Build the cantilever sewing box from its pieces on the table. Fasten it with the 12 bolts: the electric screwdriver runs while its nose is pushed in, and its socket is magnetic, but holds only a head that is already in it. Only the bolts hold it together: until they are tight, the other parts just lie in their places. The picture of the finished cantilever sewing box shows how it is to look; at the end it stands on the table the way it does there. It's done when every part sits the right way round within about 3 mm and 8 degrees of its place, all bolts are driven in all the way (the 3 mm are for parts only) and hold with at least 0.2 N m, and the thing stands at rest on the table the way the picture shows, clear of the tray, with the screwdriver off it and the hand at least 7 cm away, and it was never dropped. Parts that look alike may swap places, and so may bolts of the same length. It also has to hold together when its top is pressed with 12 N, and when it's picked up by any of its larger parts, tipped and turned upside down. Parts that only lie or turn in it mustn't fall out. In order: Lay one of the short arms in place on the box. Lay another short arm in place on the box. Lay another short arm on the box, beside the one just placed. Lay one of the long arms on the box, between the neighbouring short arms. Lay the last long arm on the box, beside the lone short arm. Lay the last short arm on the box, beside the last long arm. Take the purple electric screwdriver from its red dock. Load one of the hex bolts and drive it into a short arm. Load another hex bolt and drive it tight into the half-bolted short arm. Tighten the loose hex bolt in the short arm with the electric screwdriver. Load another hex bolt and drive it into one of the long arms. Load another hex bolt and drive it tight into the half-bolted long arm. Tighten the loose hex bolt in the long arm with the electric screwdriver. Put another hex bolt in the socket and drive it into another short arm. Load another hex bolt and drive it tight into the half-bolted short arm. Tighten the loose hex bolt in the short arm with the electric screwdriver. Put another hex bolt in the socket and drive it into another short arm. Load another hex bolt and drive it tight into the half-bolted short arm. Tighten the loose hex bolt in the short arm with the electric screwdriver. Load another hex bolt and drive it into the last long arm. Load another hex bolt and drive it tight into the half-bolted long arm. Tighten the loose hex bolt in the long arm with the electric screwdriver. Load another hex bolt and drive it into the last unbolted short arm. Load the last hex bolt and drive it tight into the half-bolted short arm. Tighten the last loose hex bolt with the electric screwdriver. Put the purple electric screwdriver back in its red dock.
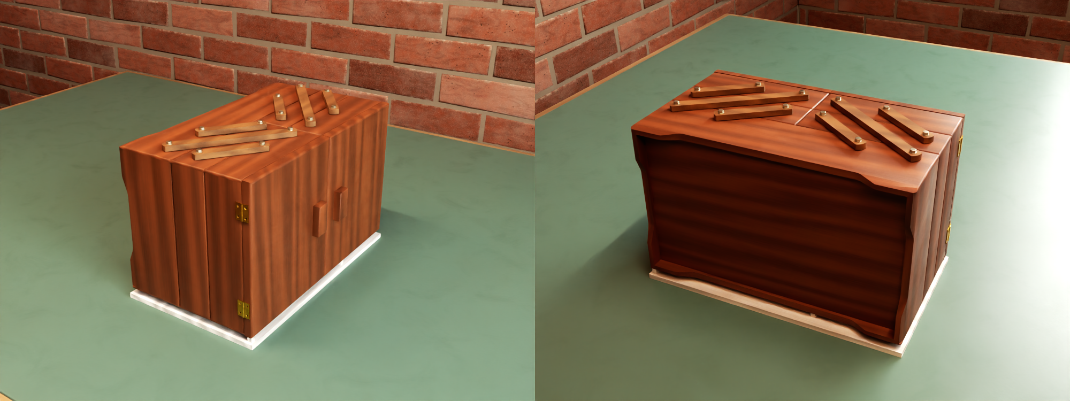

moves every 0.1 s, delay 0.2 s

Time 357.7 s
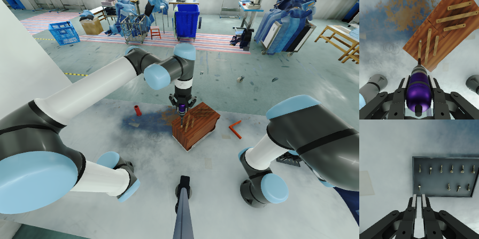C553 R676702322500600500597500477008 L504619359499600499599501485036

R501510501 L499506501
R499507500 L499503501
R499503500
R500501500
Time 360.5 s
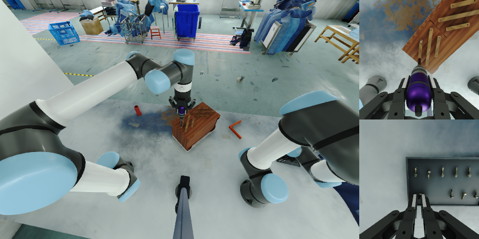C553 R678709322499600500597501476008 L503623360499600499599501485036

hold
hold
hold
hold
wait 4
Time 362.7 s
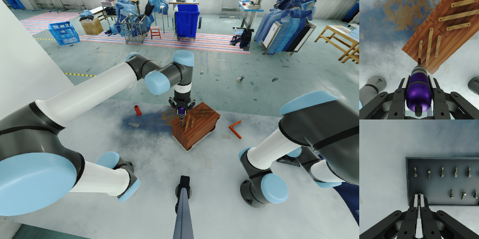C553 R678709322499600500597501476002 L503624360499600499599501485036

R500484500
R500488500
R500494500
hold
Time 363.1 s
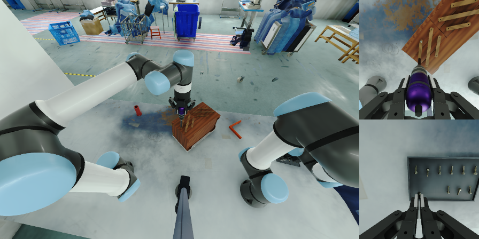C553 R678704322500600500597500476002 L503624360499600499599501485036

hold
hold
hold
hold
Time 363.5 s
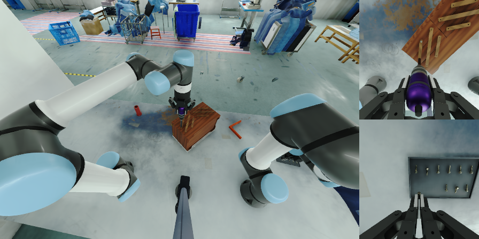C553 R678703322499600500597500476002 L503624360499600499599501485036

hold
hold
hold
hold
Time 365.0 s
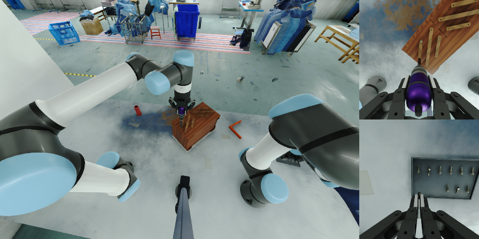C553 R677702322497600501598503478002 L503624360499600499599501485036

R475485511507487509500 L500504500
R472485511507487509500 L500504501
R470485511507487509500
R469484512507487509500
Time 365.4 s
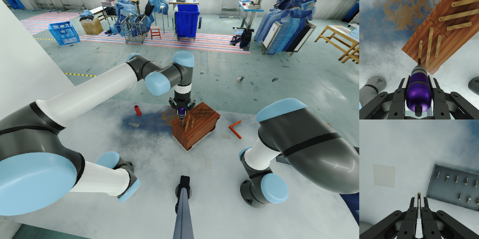C553 R668695326485598509599515499002 L503625360499600499599501485036

R468485512507487509500
R467485512508487509500
R467485512508487509500
R469485511508488509500
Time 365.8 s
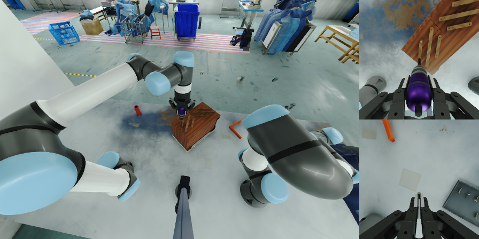C553 R654689331472595515595525520002 L503625360499600499599501485036

R469485510508488510500 L499504500
R469485510509488510500
R469486511510488510500 L500504500
R469487512510488510500
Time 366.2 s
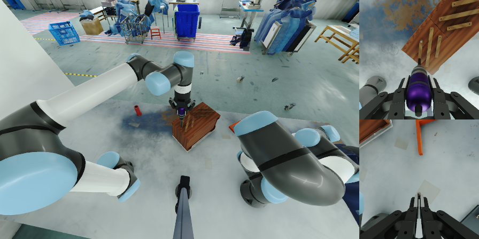C553 R641682336458589519586532540002 L503625360499600499599501485036

R469488513509489509500
R468488513510490509500
R466488512511490510500 L499504501
R467487511511490510500
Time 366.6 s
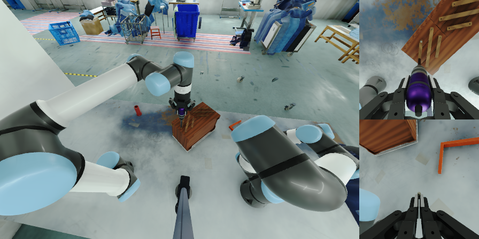C553 R627676341443579522573535559002 L503626360499600499599501485036

R467486511511490510500
R468486510511491510500 L500503500
R469487509511492510500
R468487510512492511500 L500504500
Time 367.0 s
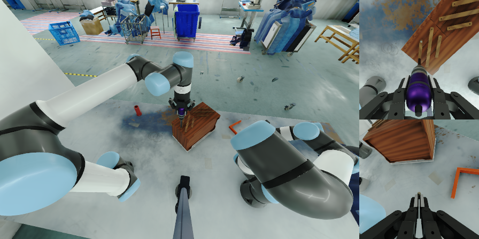C553 R613670346430567524558533574002 L503626360499600499599501485036

R468486512513493511500
R468486513513494510500
R468486512513494510500
R468487511513495511500 L499504501
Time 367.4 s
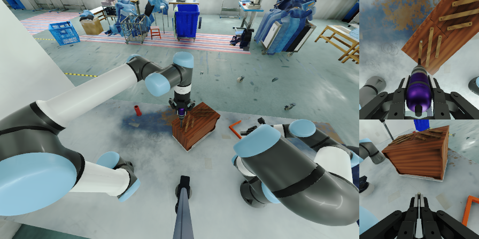C553 R599665350419552526544527586002 L503626360499600499599501485036

R468488510513496511500
R470489510514497511500
R473490510514498511500 L500504501
R475493510513500509500
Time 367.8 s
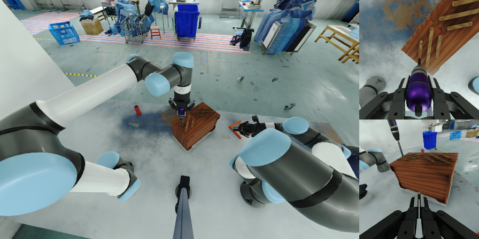C553 R585659355410535527534515593002 L503626360499600499599501485036

R477496509510501507500
R477498508506501505500 L500505500
R478500508503501503500
R483501506
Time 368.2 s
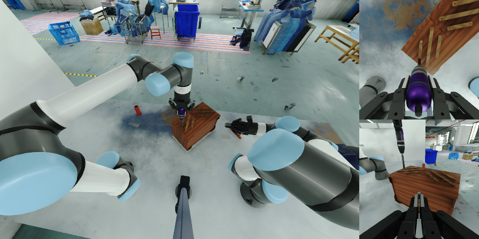C553 R574655359407519531532502595002 L503626360499600499599501485036

R489501504 L500505501
R494501502
R498501501500500500500
hold
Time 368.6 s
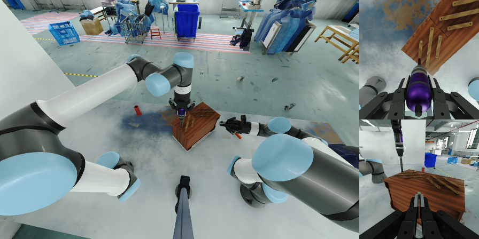C553 R566656362406516532532500595002 L503626360499600499599501485036

R500500500
hold
hold
hold
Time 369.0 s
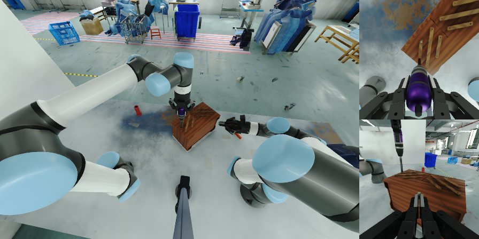C553 R566656362406515531532500595002 L503626360499600499599501486036

hold
L500503500
L500500500
L500499500
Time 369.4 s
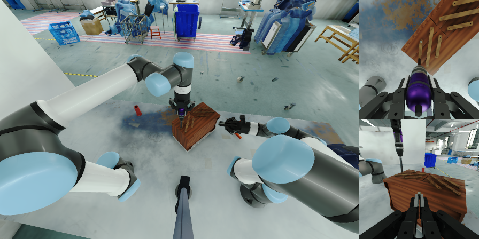C553 R566656362406516532532500595002 L503626360499600499599501485036

L500499500
hold
hold
hold
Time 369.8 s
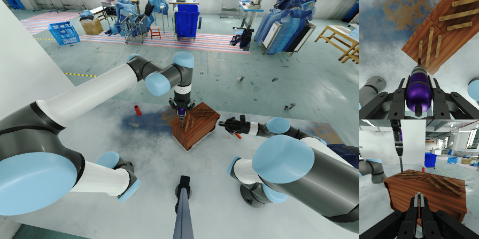C553 R566656362406516532532500595002 L503625360499600499599501485036

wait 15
L500500501
L500497501
L500495500
hold
hold
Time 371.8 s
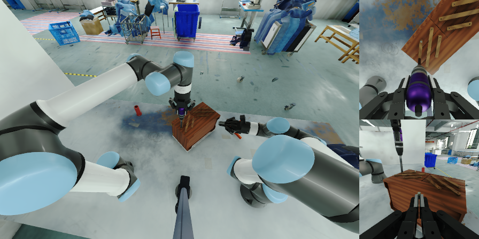C553 R566656362406516532532500595002 L503625360499600499599501485036

L500498500
hold
hold
hold
hold
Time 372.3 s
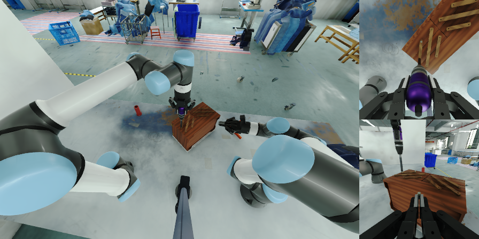C553 R566656362406516532532500595002 L503624360499600499599501485036

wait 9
L501496503
L502492507
L503491514
L505494522
L505498525
L505500523
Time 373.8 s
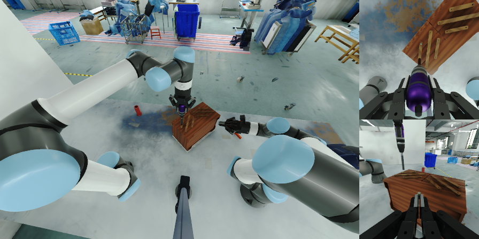C553 R566656362406516532532500595002 L503622362499600499599501485036

L505501520
L504502517
L502503511
L502503505
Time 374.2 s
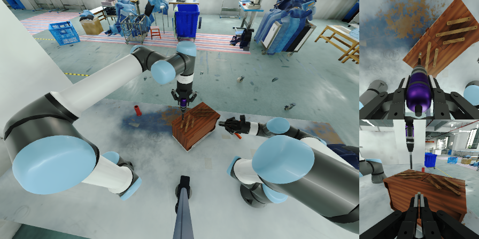C553 R566656362406516532532500595002 L506622373499600499599501485036

L501502502
hold
L500499500
hold
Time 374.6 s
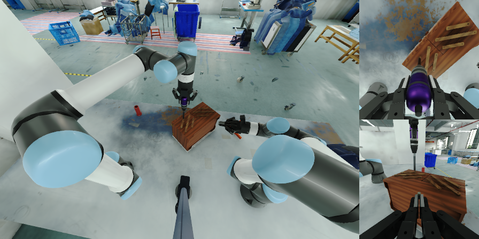C553 R566656362406516532532500595002 L507623376499600499599501485036

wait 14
L500500501
L501501501
L501501501
hold
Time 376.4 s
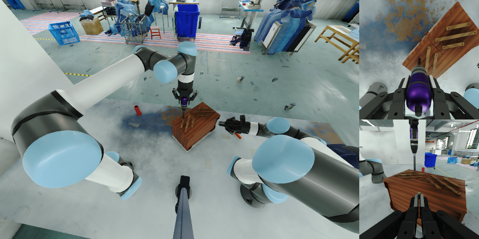C553 R566656362406516532532500595002 L507623376499600499599501485036

L500500501
hold
L501500500
hold
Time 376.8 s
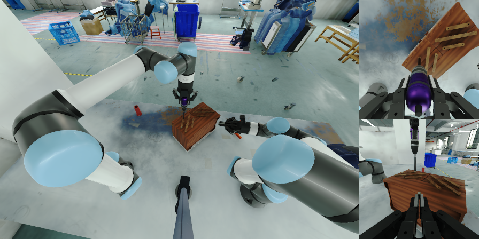C553 R566656362406516532532500595002 L507624377499600499599501485036

L500500500
L500500500500500499500
hold
hold
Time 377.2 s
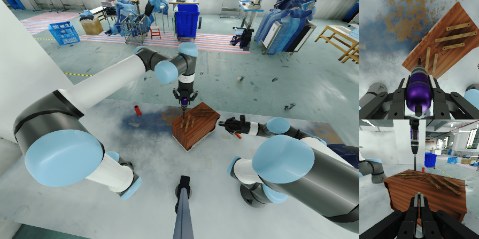C553 R566656362406516532532500595002 L507624377498600499599502485036

hold
hold
hold
hold
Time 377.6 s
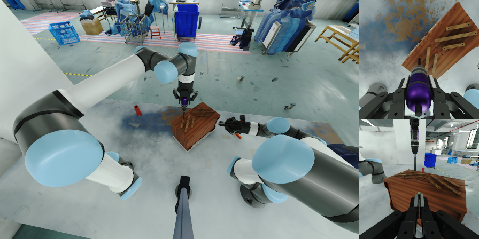C553 R566656362406516532532500595002 L507624377498600499599501485036

hold
hold
hold
hold
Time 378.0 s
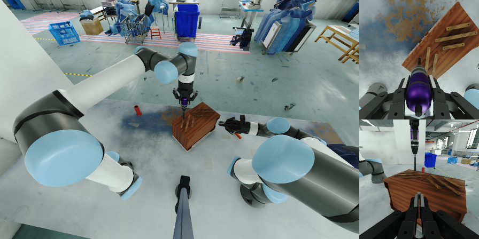C553 R566656362406516532532500595002 L507624377498600499599501485036

hold
hold
L500501501
L500502501
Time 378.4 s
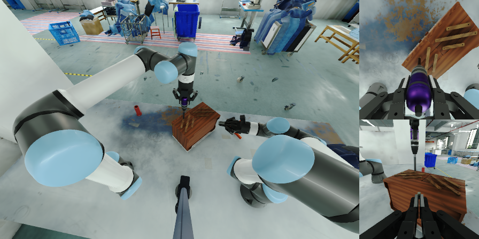C553 R566656362406516532532500595002 L507624377498600499599501485036

L500503501
L500504500
L500505500
L500505500
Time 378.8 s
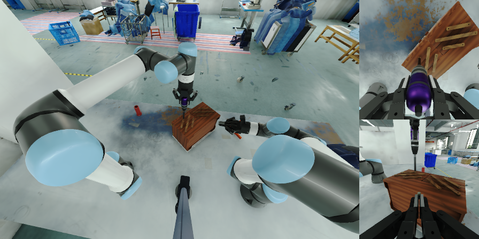C553 R566656362406516532532500595002 L507624377499600499599501485036

L499505500
hold
L500506500
L500504500
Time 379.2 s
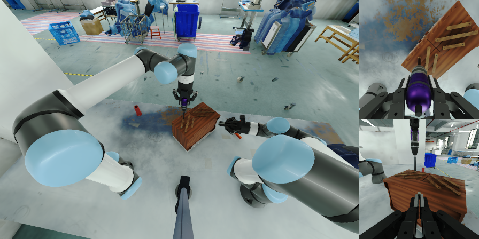C553 R566656362406516532532500595002 L507625377499600499599501485036

L500503500
L499504500
hold
L500504501
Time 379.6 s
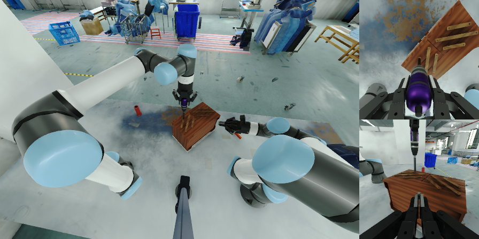C553 R566656362406516532532500595002 L507625377499600499599501485036

hold
hold
hold
L500504500
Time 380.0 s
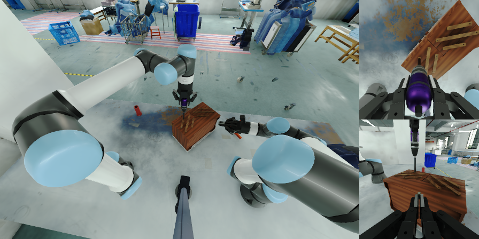C553 R566656362406516532532500595002 L507626377499600499599501485036

hold
L500504500
hold
hold
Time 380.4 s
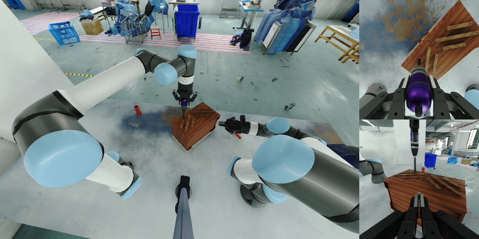C553 R566656362406516532532500595002 L507626377499600499599501485036

L500504501
hold
hold
L500504500
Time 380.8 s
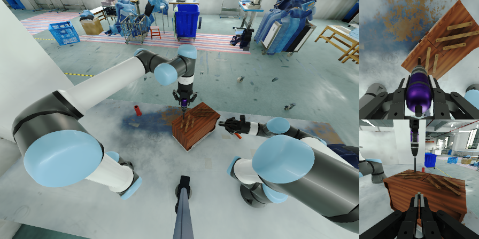C553 R566656362406516532532500595002 L507626377499600499599501485036

hold
hold
hold
hold
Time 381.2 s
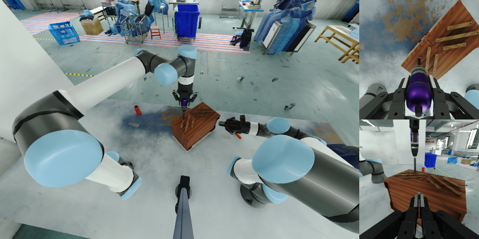C553 R566656362406516532532500595002 L507626377499600499599501485036

hold
hold
hold
hold
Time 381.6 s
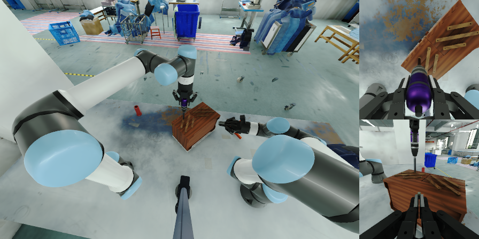C553 R566656362406516532532500595002 L507626377499600499599501485036

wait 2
L500501501
L500499501
L500498501
L500498500
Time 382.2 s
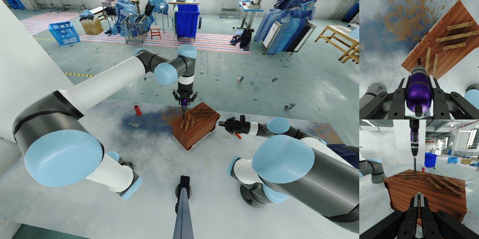C553 R566656362406516532532500595002 L507626377499600498599501485036

hold
hold
hold
hold
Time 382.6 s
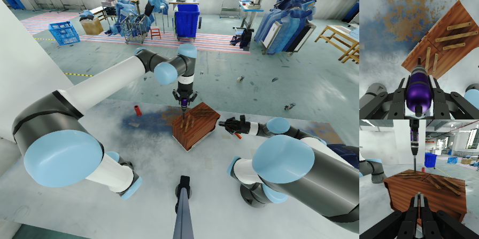C553 R566656362406516532532500595002 L507625377499600499599501485036

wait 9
L500498501
L500496501
L500494501
L501494500
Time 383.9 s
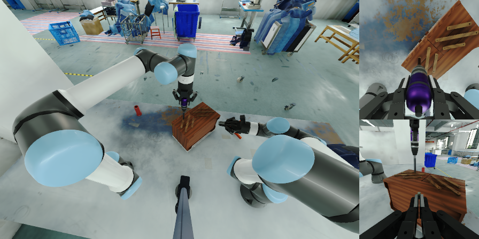C553 R566656362406516532532500595002 L507625377499600498599501485036

hold
hold
hold
hold
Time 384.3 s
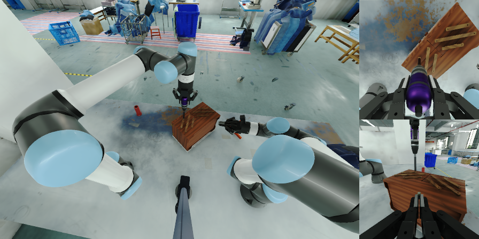C553 R566656362406516532532500595002 L507624377499600499599501485036

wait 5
L500498500
L500491500
L503483499
L513479497
L525480496
L534484494
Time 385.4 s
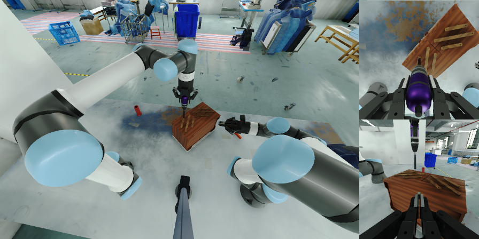C553 R566656362406516532532500595002 L508620377499600499599501485036

L538489492
L541493491
L543495491
L542498492
